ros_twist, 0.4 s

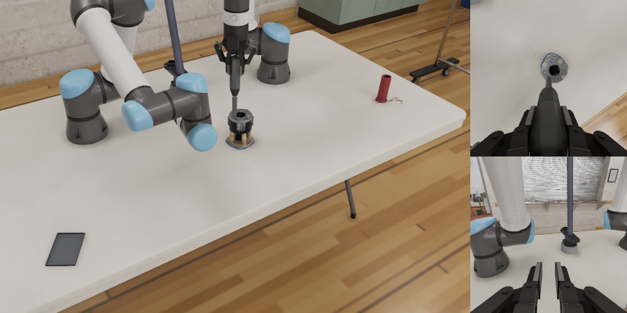R 395 -211 240, -97 20 -17, 20 98 0, 17. L 402 -1 304, 1 -1 -100, 69 72 0, 32. Camera 1531 -727 985, -66 43 -61, 54 84 1

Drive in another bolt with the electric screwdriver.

right_twist: {linear: {x: 0.000, y: 0.000, z: 0.000}, angular: {x: 0.00, y: 0.00, z: 0.00}}
right_gripper: {position: 0.017}
left_twist: {linear: {x: 0.000, y: 0.000, z: -0.003}, angular: {x: 0.00, y: 0.00, z: 0.00}}
left_gripper: {position: 0.021}
